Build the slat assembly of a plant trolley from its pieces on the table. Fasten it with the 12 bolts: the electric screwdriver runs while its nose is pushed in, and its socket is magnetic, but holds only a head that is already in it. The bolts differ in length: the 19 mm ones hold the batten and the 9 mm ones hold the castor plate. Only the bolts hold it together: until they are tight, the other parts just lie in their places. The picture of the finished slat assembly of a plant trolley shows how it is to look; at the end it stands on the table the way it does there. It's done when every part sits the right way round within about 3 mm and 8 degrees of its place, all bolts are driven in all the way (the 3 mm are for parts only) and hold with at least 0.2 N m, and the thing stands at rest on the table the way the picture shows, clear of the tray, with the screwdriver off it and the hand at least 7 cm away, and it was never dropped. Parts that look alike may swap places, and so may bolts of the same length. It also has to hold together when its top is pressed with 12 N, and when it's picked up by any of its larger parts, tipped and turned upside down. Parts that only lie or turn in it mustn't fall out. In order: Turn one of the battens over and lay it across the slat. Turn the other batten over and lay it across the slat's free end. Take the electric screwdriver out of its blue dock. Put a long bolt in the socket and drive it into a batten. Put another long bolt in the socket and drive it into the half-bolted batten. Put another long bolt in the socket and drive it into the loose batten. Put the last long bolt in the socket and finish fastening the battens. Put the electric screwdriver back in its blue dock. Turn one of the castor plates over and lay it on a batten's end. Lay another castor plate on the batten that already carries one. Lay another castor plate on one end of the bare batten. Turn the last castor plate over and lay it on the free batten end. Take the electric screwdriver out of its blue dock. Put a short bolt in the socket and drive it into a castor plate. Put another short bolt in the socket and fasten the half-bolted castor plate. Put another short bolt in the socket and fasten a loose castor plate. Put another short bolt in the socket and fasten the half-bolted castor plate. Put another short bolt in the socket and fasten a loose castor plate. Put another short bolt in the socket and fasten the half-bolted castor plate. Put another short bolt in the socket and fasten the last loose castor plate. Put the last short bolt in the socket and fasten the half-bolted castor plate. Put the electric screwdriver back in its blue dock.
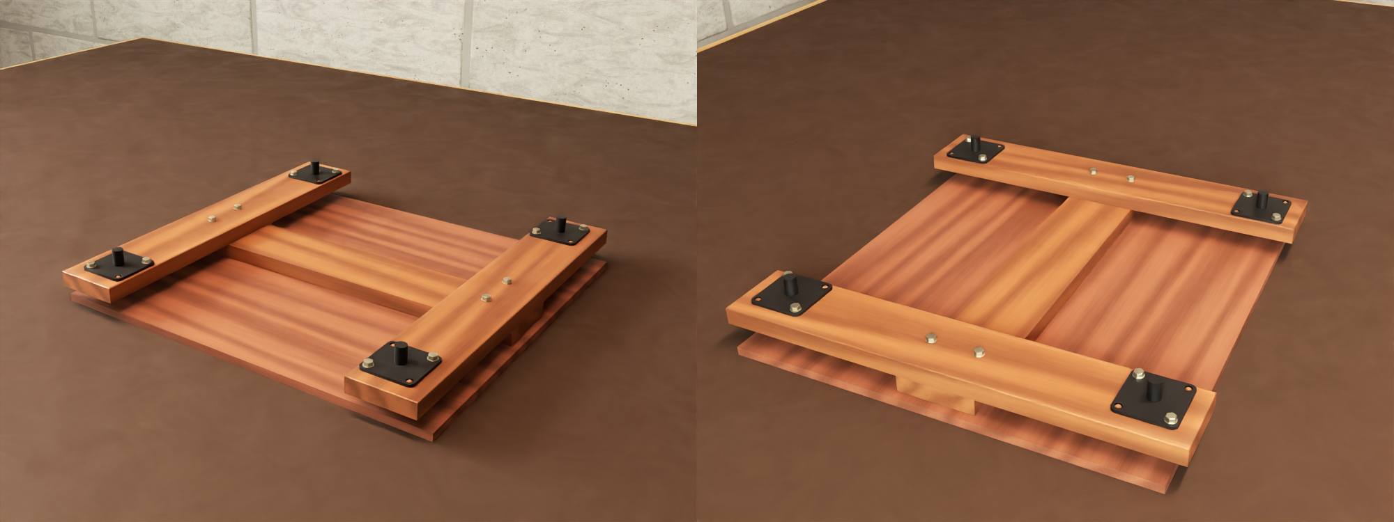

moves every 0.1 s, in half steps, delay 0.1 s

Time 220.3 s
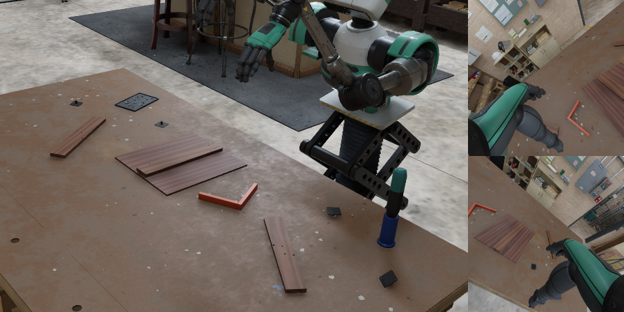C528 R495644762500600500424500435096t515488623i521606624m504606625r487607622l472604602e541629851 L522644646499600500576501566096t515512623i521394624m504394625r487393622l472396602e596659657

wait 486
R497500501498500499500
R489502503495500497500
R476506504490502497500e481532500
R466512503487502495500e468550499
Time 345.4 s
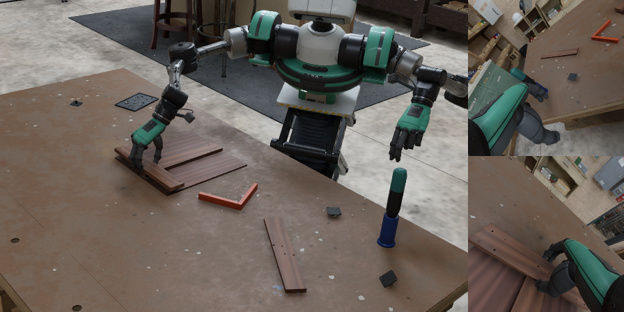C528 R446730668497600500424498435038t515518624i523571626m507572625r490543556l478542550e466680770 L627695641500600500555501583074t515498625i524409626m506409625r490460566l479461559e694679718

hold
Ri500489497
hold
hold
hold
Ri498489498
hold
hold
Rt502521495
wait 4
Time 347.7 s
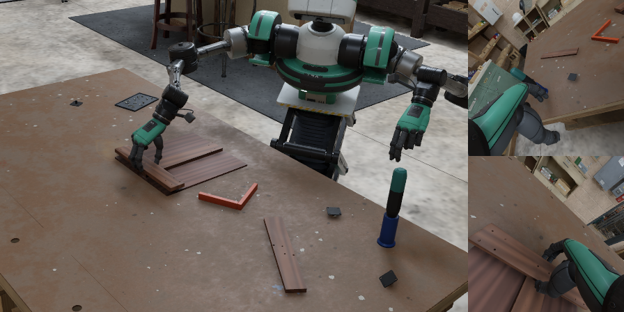C528 R447730668498600500424498435044t515515624i524574626m507574625r489543556l478542550e466680770 L627695641500600500555501583074t515498625i524409626m506409625r490460566l479461559e694679718

Rt500488500i500514500m500513500r501498506l501497505
Rt500489500i500514500m500513500r501498507l501498506
Rt500494500r500499505l501499505
Rr500500504l500500504
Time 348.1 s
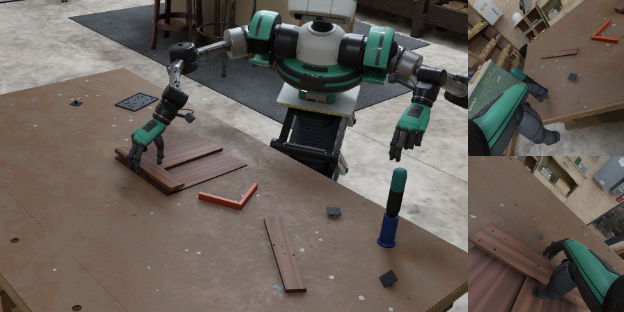C528 R447730668497600500424498435070t515504624i524589626m507589626r490540563l479539556e466680770 L627695641500600500555501583074t515498625i524409626m506409625r490460566l479461559e694679718

hold
hold
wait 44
R502494501
R499476502
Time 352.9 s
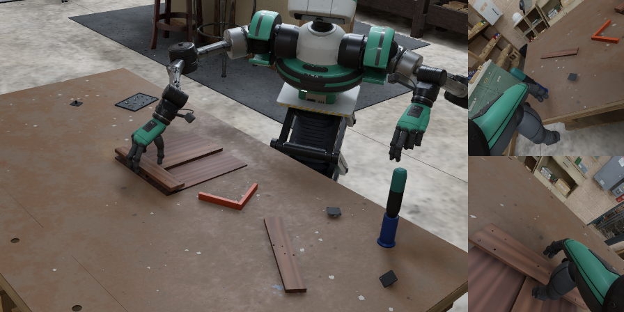C528 R447730668497600500424498435072t515503624i524591626m507590626r490541566l479539559e466680770 L627695641500600500555501583074t515498625i524409626m506409625r490460566l479461559e694679718

R502452504500498500500
R523434509500488500500
R548428517500476500500
R572436524500466500500
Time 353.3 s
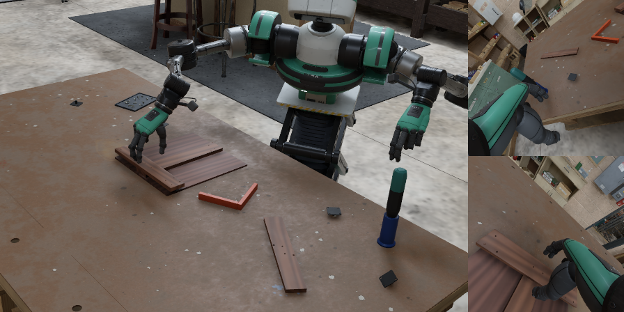C528 R450720669497600500427498431072t515503624i524591626m507590626r490541566l479539559e465678772 L627695641500600500555501583074t515498625i524409626m506409625r490460566l479461559e694679718

R585448533501458498500e484478542
R589452535502456497500
R586448535502454497500
R587450534502454497500
